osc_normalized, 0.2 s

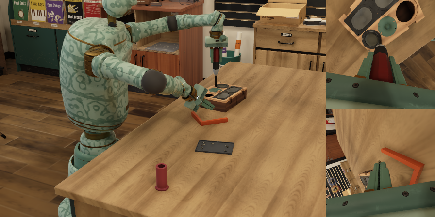R 554 -72 89, 67 43 -61, -45 -41 -79, 2. L 572 288 202, 0 0 -100, -99 -17 0, 31. Base. Camera 593 -1972 855, -12 92 -38, 99 12 -3

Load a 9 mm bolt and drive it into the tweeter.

[-0.031, 0.124, 0.016, -0.232, -0.307, 0.277, 1.00, 0.000, 0.000, 0.000, 0.000, 0.000, 0.000, 0.67, 0.000, 0.000, 0.000]
